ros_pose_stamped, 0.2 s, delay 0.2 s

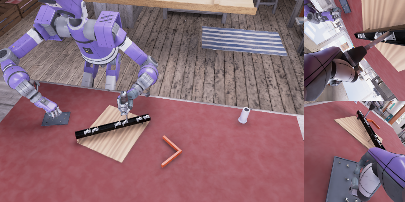R 502 -40 36, -1 -1 -100, 10 100 -1, 3, tips 17 34 106, 18 61 107, 6 43 74, -10 40 66. L 531 394 172, 96 19 -20, -16 98 15, 0, tips 36 -66 101, 20 -36 71, 6 -35 70, -9 -31 66. Base. Camera 1317 710 1082, -70 -15 -70, -21 98 -1
right_pose: {position: {x: 0.5024, y: -0.0395, z: 0.0361}, orientation: {x: -0.048, y: -0.999, z: 0.007, w: 0.005}}
right_gripper: {position: 0.0032}
right_thumb: {thumb_x: 0.0172, thumb_y: 0.0336, thumb_z: 0.1058}
right_index: {index_x: 0.0181, index_y: 0.0605, index_z: 0.1073}
right_middle: {middle_x: 0.0063, middle_y: 0.0430, middle_z: 0.0736}
right_ring: {ring_x: -0.0098, ring_y: 0.0403, ring_z: 0.0663}
left_pose: {position: {x: 0.5310, y: 0.3944, z: 0.1720}, orientation: {x: -0.015, y: 0.773, z: 0.110, w: 0.625}}
left_gripper: {position: 0.0000}
left_thumb: {thumb_x: 0.0363, thumb_y: -0.0655, thumb_z: 0.1013}
left_index: {index_x: 0.0195, index_y: -0.0355, index_z: 0.0709}
left_middle: {middle_x: 0.0056, middle_y: -0.0351, middle_z: 0.0702}
left_ring: {ring_x: -0.0090, ring_y: -0.0308, ring_z: 0.0656}
base: {forward: 0.0000, left: 0.0000, turn_left: 0.000}

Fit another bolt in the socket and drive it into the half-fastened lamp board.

right_pose: {position: {x: 0.4987, y: -0.0377, z: 0.0257}, orientation: {x: -0.048, y: -0.999, z: 0.007, w: 0.006}}
right_gripper: {position: 0.0038}
right_thumb: {thumb_x: 0.0171, thumb_y: 0.0335, thumb_z: 0.1058}
right_index: {index_x: 0.0179, index_y: 0.0607, index_z: 0.1074}
right_middle: {middle_x: 0.0063, middle_y: 0.0431, middle_z: 0.0733}
right_ring: {ring_x: -0.0098, ring_y: 0.0404, ring_z: 0.0664}
left_pose: {position: {x: 0.5320, y: 0.3946, z: 0.1681}, orientation: {x: -0.012, y: 0.771, z: 0.111, w: 0.627}}
left_thumb: {thumb_x: 0.0338, thumb_y: -0.0726, thumb_z: 0.0974}
left_index: {index_x: 0.0225, index_y: -0.0435, index_z: 0.0559}
left_middle: {middle_x: 0.0057, middle_y: -0.0421, middle_z: 0.0552}
left_ring: {ring_x: -0.0101, ring_y: -0.0427, ring_z: 0.0524}
